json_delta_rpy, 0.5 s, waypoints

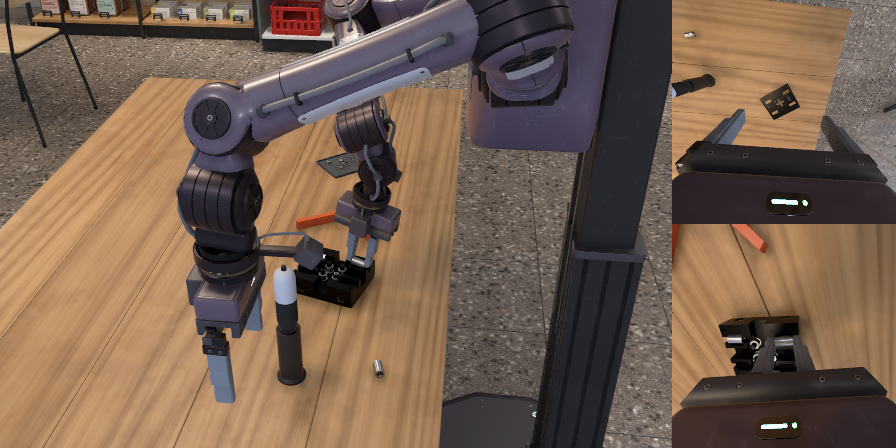R 319 2 59, 16 -4 -99, -95 27 -17, 26. L 377 560 301, 0 0 -100, 0 100 0, 110. Base. Camera 144 1197 896, 15 -83 -53, -99 -17 -3

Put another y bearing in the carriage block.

{"right": {"position": {"x": 2.2, "y": 0.5, "z": -2.8}, "rotation": {"roll": 2.0, "pitch": 7.7, "yaw": 0.0}, "grip": 0.00}, "left": {"position": {"x": -0.1, "y": -0.2, "z": 0.2}, "rotation": {"roll": -0.1, "pitch": 0.0, "yaw": 0.0}}}
